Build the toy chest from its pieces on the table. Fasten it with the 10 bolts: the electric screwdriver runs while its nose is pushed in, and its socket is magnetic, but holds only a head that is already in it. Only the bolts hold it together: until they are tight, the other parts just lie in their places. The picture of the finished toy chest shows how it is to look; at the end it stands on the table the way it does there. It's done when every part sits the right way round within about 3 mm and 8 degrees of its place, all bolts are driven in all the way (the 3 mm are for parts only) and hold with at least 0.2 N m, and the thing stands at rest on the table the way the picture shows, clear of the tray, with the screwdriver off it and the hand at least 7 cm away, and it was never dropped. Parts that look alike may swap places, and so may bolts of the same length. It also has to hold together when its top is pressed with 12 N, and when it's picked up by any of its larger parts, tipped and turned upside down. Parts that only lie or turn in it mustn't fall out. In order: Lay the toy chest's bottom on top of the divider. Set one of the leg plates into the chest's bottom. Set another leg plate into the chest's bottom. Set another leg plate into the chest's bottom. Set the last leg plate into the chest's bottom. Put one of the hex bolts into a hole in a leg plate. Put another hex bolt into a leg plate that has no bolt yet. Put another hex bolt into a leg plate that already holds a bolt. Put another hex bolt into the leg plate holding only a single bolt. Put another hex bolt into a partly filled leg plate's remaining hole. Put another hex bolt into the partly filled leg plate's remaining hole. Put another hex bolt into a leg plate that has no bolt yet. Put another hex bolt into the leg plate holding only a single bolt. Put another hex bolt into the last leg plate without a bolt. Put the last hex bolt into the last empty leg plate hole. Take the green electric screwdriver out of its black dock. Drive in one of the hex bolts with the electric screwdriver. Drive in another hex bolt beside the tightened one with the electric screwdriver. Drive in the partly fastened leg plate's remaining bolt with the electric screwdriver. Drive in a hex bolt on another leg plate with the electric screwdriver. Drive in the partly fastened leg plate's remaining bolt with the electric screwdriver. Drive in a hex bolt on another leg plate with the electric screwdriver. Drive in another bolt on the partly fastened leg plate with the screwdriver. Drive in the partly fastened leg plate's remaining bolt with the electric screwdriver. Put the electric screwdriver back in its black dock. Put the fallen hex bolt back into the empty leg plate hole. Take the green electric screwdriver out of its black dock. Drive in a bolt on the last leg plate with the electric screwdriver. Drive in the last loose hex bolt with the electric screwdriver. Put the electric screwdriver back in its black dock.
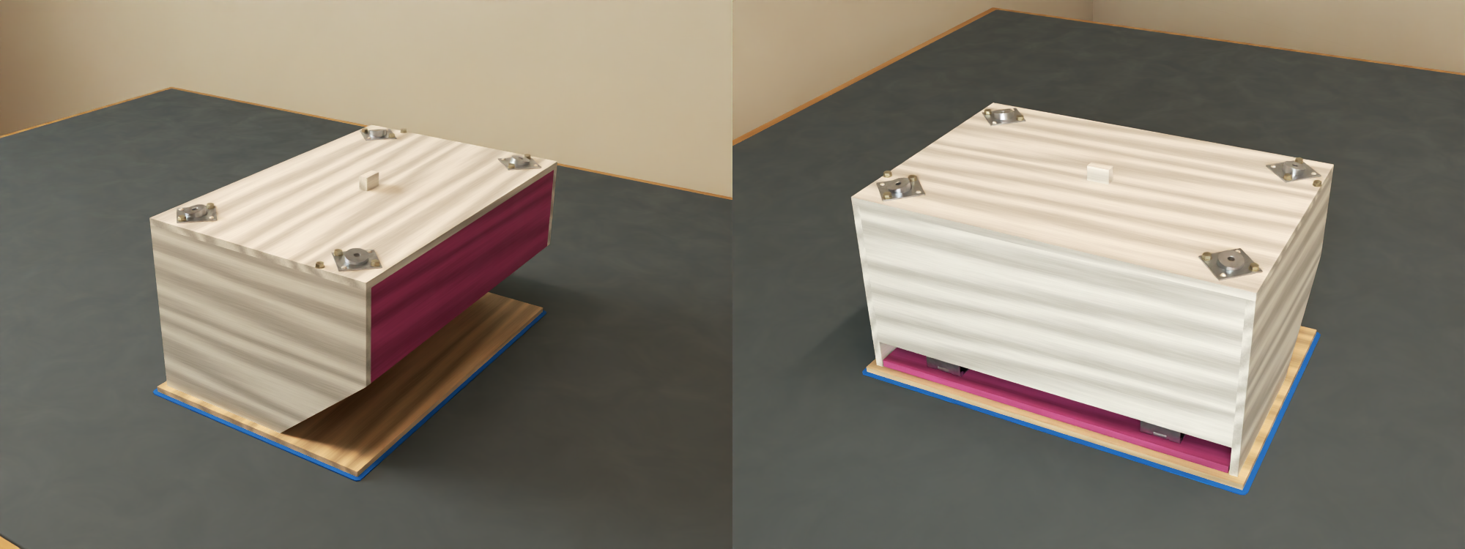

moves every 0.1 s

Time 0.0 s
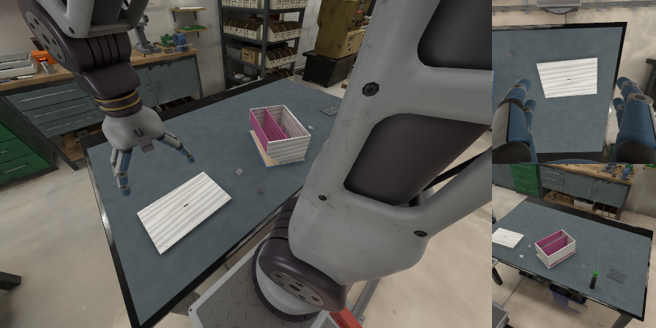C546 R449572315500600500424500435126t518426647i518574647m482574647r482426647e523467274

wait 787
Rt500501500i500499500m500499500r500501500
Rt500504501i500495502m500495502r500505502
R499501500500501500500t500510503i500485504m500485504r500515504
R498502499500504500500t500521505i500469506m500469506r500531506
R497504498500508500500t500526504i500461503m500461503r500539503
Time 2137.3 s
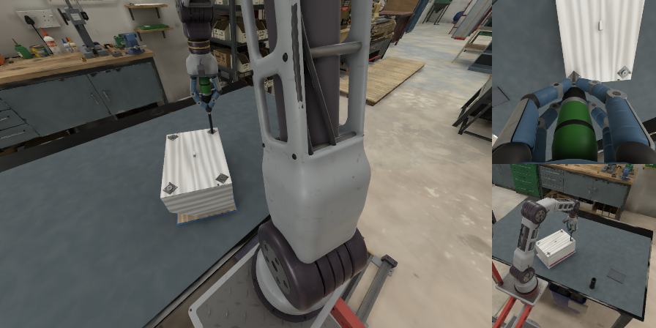C545 R465571394498600499402498481004t519490645i518510645m482512645r482489645e506478314

Ri505464475m505462474r505538474
R500505500i505464475m505462474r505538474
Ri505464475m505462474r505538474
Ri505464475m505462474r505538474
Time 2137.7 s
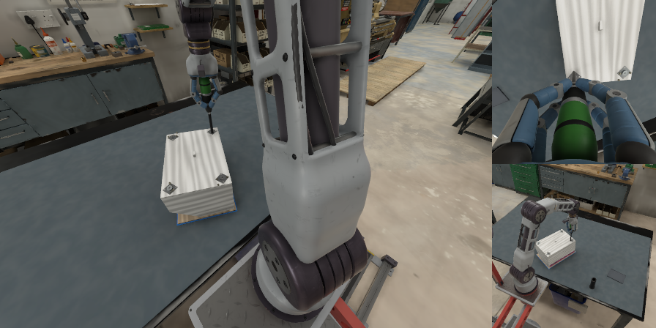C545 R465571394498600499402498481004t519490645i518510645m482512645r482489645e506478314

Ri505464475m505462474r505538474
Ri505464475m505462474r505538474
R500505500i505464475m505462474r505538474
Ri505464475m505462474r505538474
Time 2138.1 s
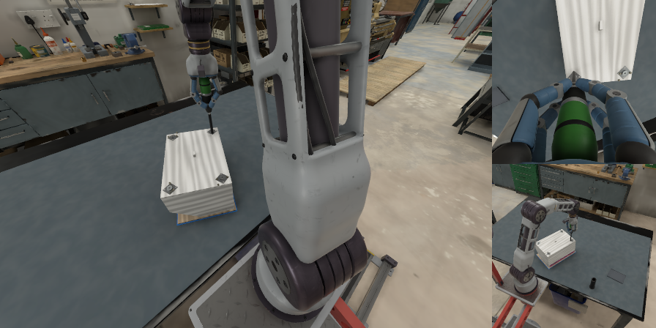C545 R465571394498600499402498481004t519490645i518510645m482512645r482489645e506478314

Ri505464475m505462474r505538474
Ri505464475m505462474r505538474
Ri505464475m505462474r505538474
Ri505464475m505462474r505538474
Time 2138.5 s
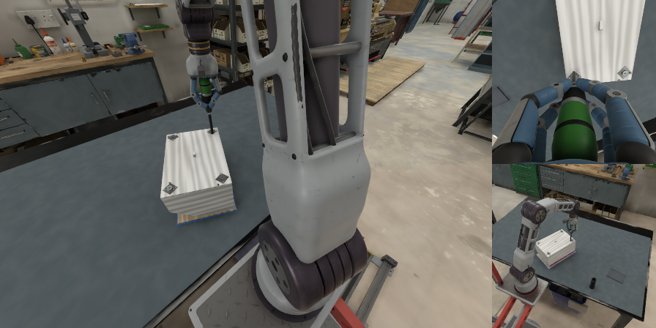C545 R465571394498600499402498481004t519490645i518510645m482512645r482489645e506478314

R500505500i505464475m505462474r505538474
Ri505464475m505462474r505538474
Ri505464475m505462474r505538474
Ri505464475m505462474r505538474
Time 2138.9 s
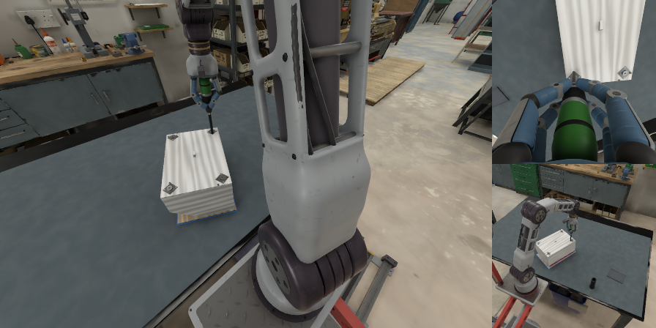C545 R465571394498600499402498481004t519490645i518510645m482512645r482489645e506478314

Ri505464475m505462474r505538474
R500505500i505464475m505462474r505538474
Ri505464475m505462474r505538474
Ri505464475m505462474r505538474
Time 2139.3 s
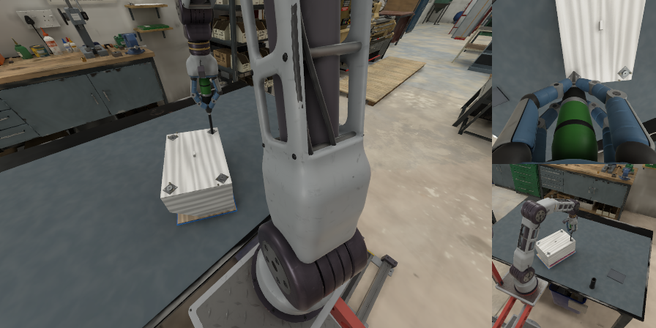C545 R465572394498600499402498481004t519490645i518510645m482512645r482489645e506478314

Ri505464475m505462474r505538474
Ri505464475m505462474r505538474
Ri505464475m505462474r505538474
R500505500i505464475m505461474r505538474
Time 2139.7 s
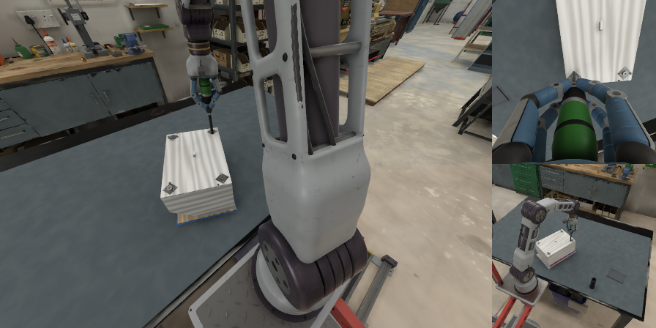C545 R465572394498600499402498480004t519490645i518510645m482512645r482489645e506478314

Ri505464475m505462474r505538474
Ri505464475m505462474r505538474
Ri505464475m505462474r505538474
Ri505464475m505462474r505538474
Ri505464475m505462474r505538474
Ri505464475m505462474r505538474
Ri505464475m505462474r505538474
Ri505464475m505462474r505538474
Ri505464475m505462474r505538474
Ri505464475m505462474r505538474
Ri505464475m505462474r505538474
Ri505464475m505462474r505538474
Ri505464475m505462474r505538474
Ri505464475m505462474r505538474
Ri505464475m505462474r505538474
Ri505464475m505462474r505538474
Ri505464475m505462474r505538474
Ri505464475m505462474r505538474
Ri505464475m505462474r505538474
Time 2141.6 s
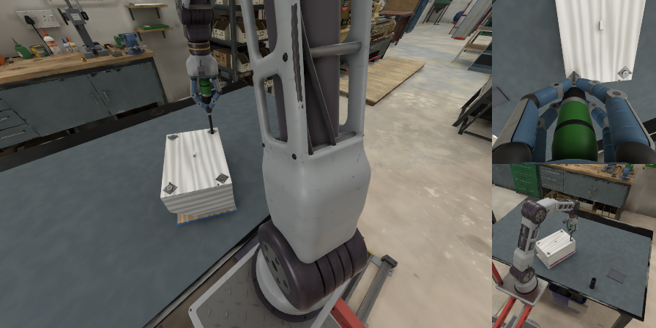C545 R465572394498600499402498481004t519490645i518510645m482512645r482489645e506478314

Ri505464475m505462474r505538474
Ri505464475m505462474r505538474
Ri505464475m505462474r505538474
Ri505464475m505462474r505538474
Ri505464475m505462474r505538474
Ri505464475m505462474r505538474
Ri505464475m505462474r505538474
Ri505464475m505462474r505538474
Ri505464475m505462474r505538474
Ri505464475m505462474r505538474
Ri505464475m505462474r505538474
Ri505464475m505462474r505538474
Ri505464475m505462474r505538474
Ri505464475m505462474r505538474
Ri505464475m505462474r505538474
Ri505464475m505462474r505538474
Ri505464475m505462474r505538474
Ri505464475m505462474r505538474
Ri505464475m505462474r505538474
Ri505464475m505462474r505538474
Ri505464475m505462474r505538474
Ri505464475m505462474r505538474
Ri505464475m505462474r505538474
Ri505464475m505462474r505538474
Ri505464475m505462474r505538474
Ri505464475m505462474r505538474
Ri505464475m505462474r505538474
Ri505464475m505462474r505538474
Ri505464475m505462474r505538474
Ri505464475m505462474r505538474
Ri505464475m505462474r505538474
Ri505464475m505462474r505538474
Ri505464475m505462474r505538474
Ri505464475m505462474r505538474
Ri505464475m505462474r505538474
Ri505464475m505462474r505538474
Ri505464475m505462474r505538474
Ri505464475m505462474r505538474
R500503500i505464475m505462474r505538474
R500501500i505464475m505462474r505538474
R500498499i505464475m505462474r505538474
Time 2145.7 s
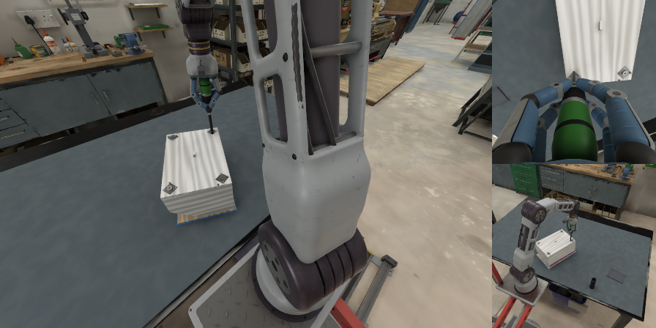C546 R465571394498600499402498481004t519490645i518510645m482512645r482489645e506478314

R498495499i505464475m505462474r505538474
R495492499500500500500i505464475m505462474r505538474
R489489500i505464475m505462474r505538474
R480487501i505464475m505462474r505538474
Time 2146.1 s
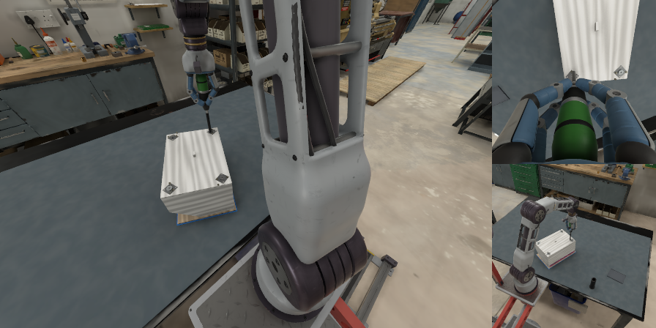C546 R462568393498600500402498480004t519490645i518510645m482512645r482488645e505478313

R471490503i505464475m505462474r505538474
R463494503500500500500i505464475m505462474r505538474
R458496503i505464475m505462474r505538474
R455498503501500500500i505464475m505462474r505538474
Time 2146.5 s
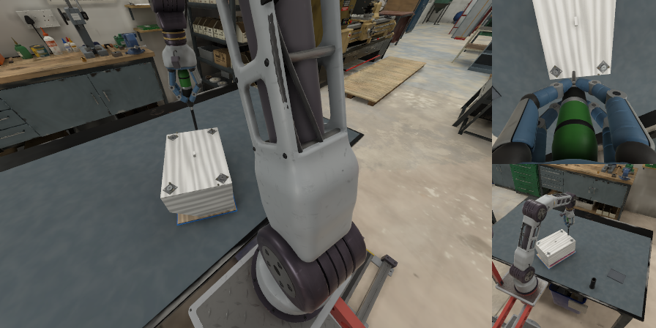C546 R447566394499600500402499481004t519490645i518510645m482512645r482489645e499481317

R456497504i505464475m505462474r505538474
R460498504i505464475m505462474r505538474
R466498504i505464475m505462474r505538474
R474499503i505464475m505462474r505538474
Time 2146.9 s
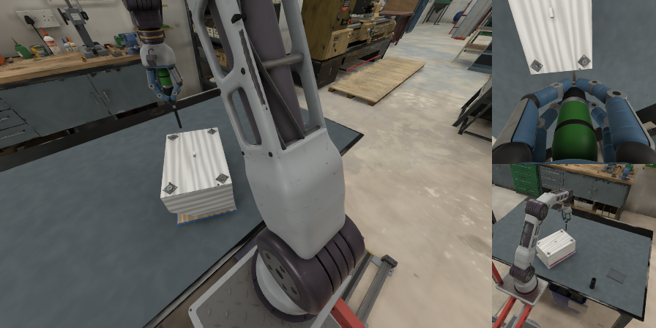C546 R432565396499600500402499481004t519490645i518510645m482512645r482489645e490486321

R482500502i505464475m505462474r505538474
R490501501i505464475m505462474r505538474
R495500500i505464475m505462474r505538474
Ri505464475m505462474r505538474
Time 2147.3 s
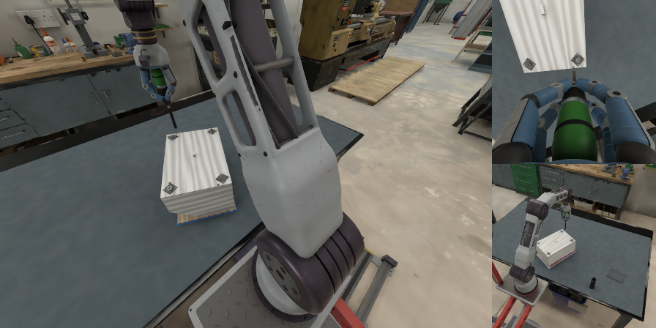C546 R428566396499600500402499481004t519490645i518510645m482512645r482489645e487488323

Ri505464475m505462474r505538474
Ri505464475m505462474r505538474
Ri505464475m505462474r505538474
Ri505464475m505462474r505538474
Ri505464475m505462474r505538474
Ri505464475m505462474r505538474
Ri505464475m505462474r505538474
Ri505464475m505462474r505538474
Ri505464475m505462474r505538474
Ri505464475m505462474r505538474
Ri505464475m505462474r505538474
Ri506464475m505462474r505538474
Ri506464475m505462474r505538474
Ri506464475m505462474r505538474
Ri506464475m505462474r505538474
Ri506464475m505462474r505538474
Ri506464475m505462474r505538474
Ri506464475m505462474r505538474
Ri506464475m505462474r505538474
Ri506464475m505462474r505538474
Ri506464475m505462474r505538474
Ri506464475m505462474r505538474
Ri506464475m505462474r505538474
Ri506464475m505462474r505538474
Ri506464475m505462474r505538474
Ri506464475m505462474r505538474
Ri506464475m505462474r505538474
Ri506464475m505462474r505538474
Ri506464475m505462474r505538474
Ri506464475m505462474r505538474
Ri506464475m505462474r505538474
Ri506464475m505462474r505538474
Ri506464475m505462474r505538474
Ri506464475m506462474r505538474
Ri506464475m506462474r505538474
Ri506464475m506462474r505538474
Ri506464475m506462474r505538474
Ri506464475m506462474r505538474
Ri506464475m506462474r505538474
Ri506464475m506462474r505538474
Ri506464474m506462473r505538473
Ri506464474m506462473r505538473
Ri506464475m506462474r505538474
Ri506464475m506462474r505538474
Ri506464475m506462474r505538474
Ri506464474m506462473r505538473
Ri506464474m506462473r505538473
Ri506464475m506462474r505538474
Ri506464475m506462474r505538474
Ri506464475m506462474r505538474
Ri506464474m506462473r505538473
Ri506464474m506462473r505538473
Ri506464475m506462474r505538474
Ri506464475m506462474r505538474
Ri506464475m506462474r506538474
Ri506464474m506462473r506538473
Ri506464474m506462473r506538473
Ri506464475m506462474r506538474
Ri506464475m506462474r506538474
Ri506464475m506462474r506538474
Ri506464474m506462473r506538473
Ri506464474m506462473r506538473
Ri506464475m506462474r506538474
Ri506464475m506462474r506538474
Ri506464475m506462474r506538474
Ri506464474m506462473r506538473
Ri506464474m506462473r506538473
Ri506464475m506462474r506538473
Ri506464475m506462474r506538474
Ri506464475m506462474r506538474
Ri506464474m506462473r506538473
Ri506464474m506462473r506538473
Ri506464475m506462474r506538473
Ri506464475m506462474r506538473
Ri506464475m506462474r506538473
Ri506464474m506462473r506538473
Ri506464474m506462473r506538473
Ri506464475m506462474r506538473
Ri506464475m506462474r506538473
Ri506464475m506462474r506538473
Ri506464474m506462473r506538473
Ri506464474m506462473r506538473
Ri506464475m506462474r506538473
Ri506464475m506462474r506538473
Ri506464475m506462474r506538473
Ri506464474m506462473r506538473
Ri506464474m506462473r506538473
Ri506464475m506462474r506538473
Ri506464475m506462474r506538473
Ri506464475m506462474r506538473
R500500498i506464475m506462474r506538473
R501501496i506464475m506462474r506538473
R502502494i506464475m506462474r506538473
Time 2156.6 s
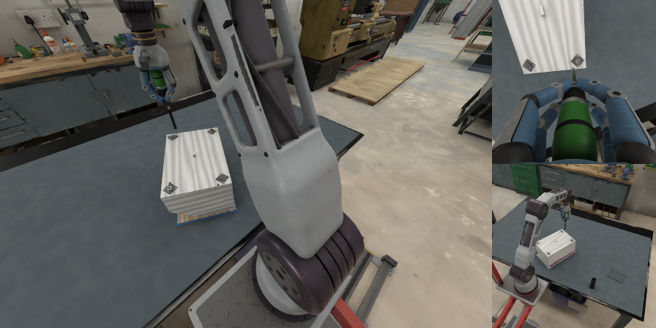C546 R428566395499600500402499481004t519490645i518510645m482512645r482489645e487488323

R502502493i506464474m506462473r506538473
R502502494i506464475m506462474r506538473
R501502497i506464475m506462474r506538473
Ri506464475m506462474r506538473
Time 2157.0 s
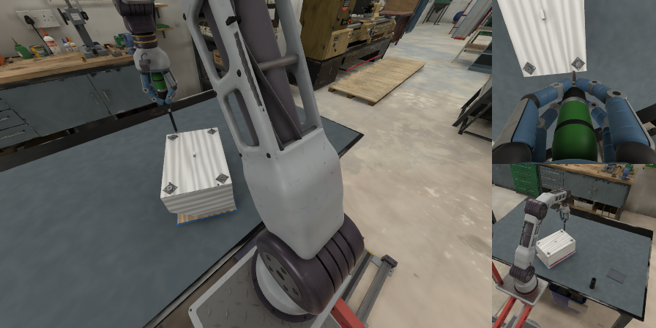C546 R429568393498600500402499481004t519490645i518510645m482512645r482489645e488487321

R500500500i506464475m506462474r506538473
Ri506464475m506462474r506538473
Ri506464475m506462474r506538473
Ri506464475m506462474r506538473
Ri506464475m506462474r506538473
Ri506464475m506462474r506538473
Ri506464475m506462474r506538473
Ri506464475m506462474r506538473
Ri506464475m506462474r506538473
Ri506464475m506462474r506538473
Ri506464475m506462474r506538473
Ri506464475m506462474r506538473
Ri506464475m506462474r506538473
Ri506464475m506462474r506538473
Ri506464475m506462474r506538473
Ri506464475m506462474r506538473
Ri506464475m506462474r506538473
Ri506464475m506462474r506538473
Ri506464475m506462474r506538473
Ri506464475m506462474r506538473
Ri506464475m506462474r506538473
Ri506464475m506462474r506538473
Ri506464475m506462474r506538473
Ri506464475m506462474r506538473
Ri506464475m506462474r506538473
Ri506464475m506462474r506538473
Ri506464475m506462474r506538473
Ri506464475m506462474r506538473
Ri506464475m506462474r506538473
Ri506464475m506462474r506538473
Ri506464475m506462474r506538473
Ri506464475m506462474r506538473
Ri506464475m506462474r506538473
Ri506464475m506462474r506538473
Ri506464475m506462474r506538473
Ri506464475m506462474r506538473
Ri506464475m506462474r506538473
Ri506464475m506462474r506538473
Ri506464475m506462473r506538473
Ri506464475m506462473r506538473
Ri506464475m506462474r506538473
Ri506464475m506462474r506538473
Ri506464475m506462474r506538473
Ri506464475m506462474r506538473
Ri506464475m506462474r506538473
R500500500i506464475m506462474r506538473
R500503500i506464475m506462474r506538473
R500505500i506464475m506462474r506538473
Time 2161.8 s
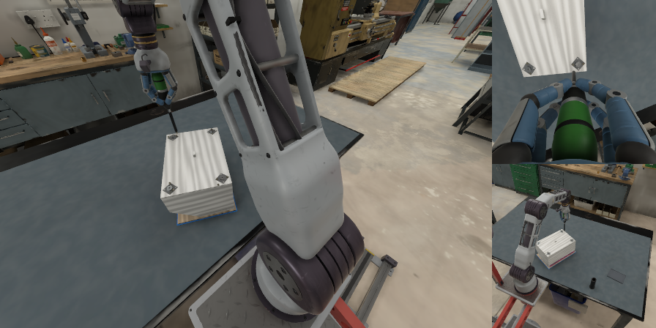C546 R429568393498600500402499481004t519490645i518510645m482512645r482489645e488487321

R500506500i506464475m506462474r506538473
R501506500i506464475m506462474r506538473
R500507500i506464475m506462474r506538473
Ri506464475m506462473r506538473
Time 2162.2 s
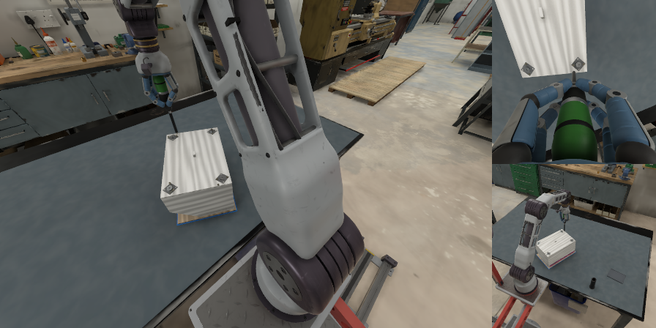C546 R429570394498600500402498481004t519490645i518510645m482512645r482489645e488487321

R500504500t496525484i506464475m506462473r506538473
Ri506464475m506462474r506538473
R500505500i506464475m506462474r506538473
Ri506464475m506462474r506538474
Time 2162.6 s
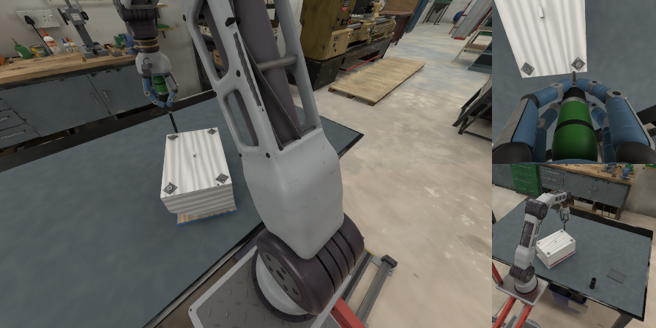C545 R429570394498600501402498481004t518490645i518510645m482512645r482489645e488487321

R500505500i506464475m506462474r506538474
Ri506464475m506462474r506538474
R500505500i506464475m506462474r506538474
Ri506464475m506462474r506538473
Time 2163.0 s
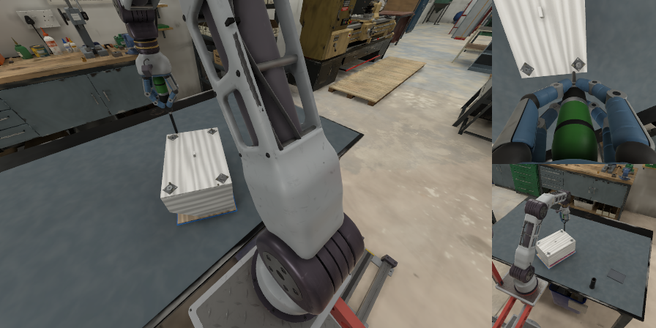C545 R429570394498600501402498481004t518490645i518510645m482512645r482489645e488487321

R500505501i506464475m506462473r506538473
Ri506464475m506462473r506538473
Ri506464475m506462473r506538473
R500504500i506464475m506462474r506538474
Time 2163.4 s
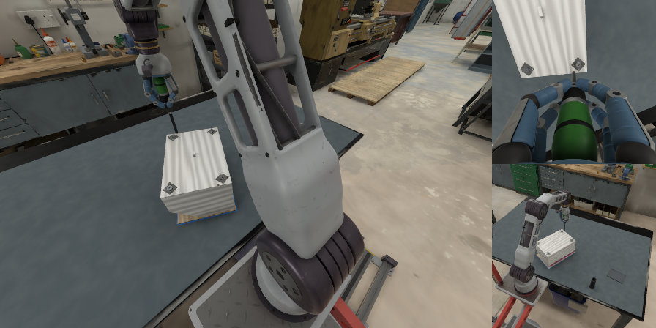C545 R429571394498600500402498481004t518490645i518510645m482512645r482489645e487487322

R500505500i506464475m506462474r506538474
Ri506464475m506462473r506538473
Ri506464475m506462473r506538473
R500505500i506464475m506462473r506538473
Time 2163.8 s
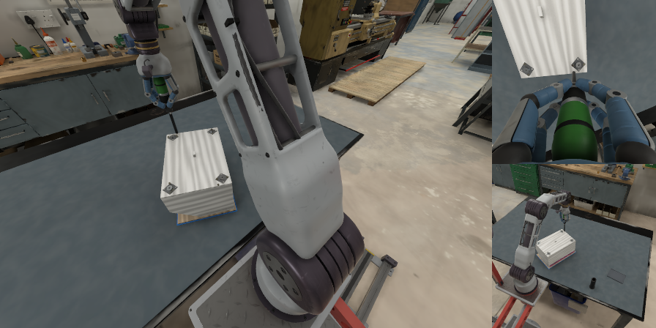C545 R429571394498600500402498481004t518490645i518510645m482512645r482489645e487487322

Ri506464475m506462474r506538474
Ri506464475m506462474r506538473
R500505500i506464475m506462473r506538473
Ri506464475m506462473r506538473
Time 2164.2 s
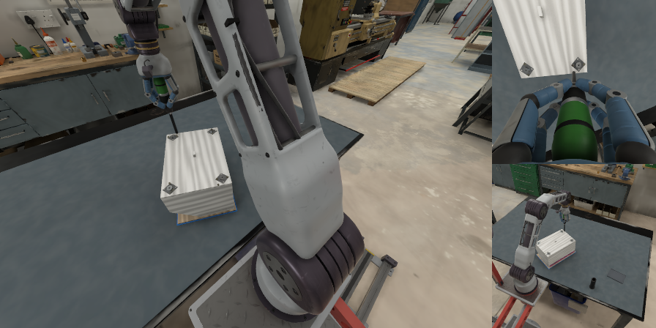C545 R429571394498600500402498481004t518490645i518510645m482512645r482489645e487487322

R500505500i506464475m506462473r506538473
Ri506464475m506462474r506538473
R500505500i506464475m506462474r506538473
Ri506464475m506462473r506538473
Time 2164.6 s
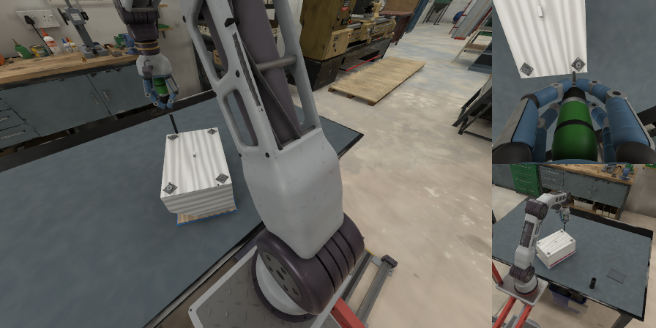C545 R429571394498600500402498481004t518490645i518510645m482512645r482489645e487487322

R500506500i506464475m506462473r506538473
Ri506464475m506462473r506538473
R500505500i506464475m506462474r506538473
Ri506464475m506462474r506538473
